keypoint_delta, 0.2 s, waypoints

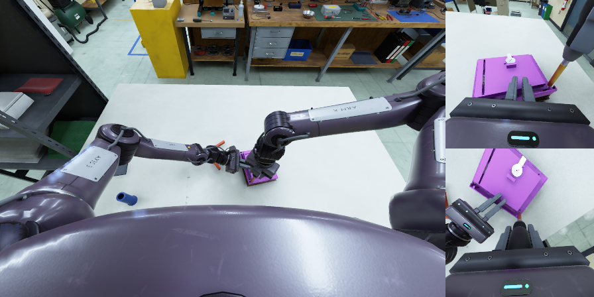R 141 592 219, 0 100 -1, 80 0 -60, 34. L 133 689 294, 89 44 -8, -9 0 -100, 10. Base. Head 0 60. Camera 760, 0 87 50, 100 0 0

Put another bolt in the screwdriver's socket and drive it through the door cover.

R501500501526499479472499520 L500501500499499495500500504 B500499500 E500500
